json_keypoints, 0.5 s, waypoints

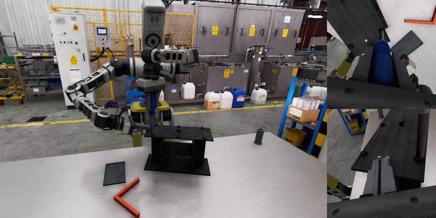R 442 -92 203, -7 95 -30, 100 8 0, 2. L 501 -76 330, -2 0 -100, 51 -86 -1, 29. Base. Camera 1197 -186 570, -92 21 -34, 22 97 1
{"right": {"points": [450.9, -205.9, 239.1, 431.2, -92.8, 202.6, 452.9, -91.1, 202.6]}, "left": {"points": [503.4, -75.5, 450.5, 514.0, -96.9, 330.3, 488.9, -54.3, 330.7]}, "base": [0.0, 0.0, 0.000]}

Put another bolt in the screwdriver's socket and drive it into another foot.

{"right": {"points": [451.2, -205.6, 237.0, 431.9, -92.7, 199.7, 452.3, -91.1, 199.7]}, "left": {"points": [503.9, -75.3, 453.3, 506.7, -84.4, 333.3, 496.4, -66.7, 333.4]}}
